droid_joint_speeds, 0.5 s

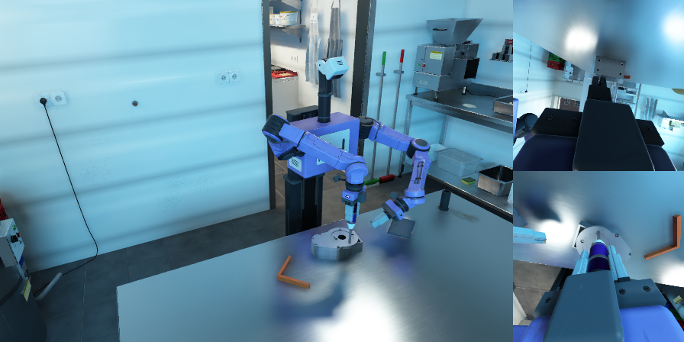R joints 139 34 36 103 -31 -77 45, 499 -204 196, 0 0 -100, 31 -95 0, 35. L joints 73 33 85 87 -28 -59 114, 466 -38 78, -26 -81 -53, 95 -30 0, 2. Torso joints 699. Base. Camera 1367 -1051 964, -81 41 -43, 47 88 -5

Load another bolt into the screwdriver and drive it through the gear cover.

[0.00, 0.00, 0.00, 0.00, 0.00, 0.00, 0.00, 0.73, -0.07, 0.00, 0.07, 0.00, -0.04, 0.01, 0.02, 1.00, 0.000, 0.000, 0.000, 0.000]
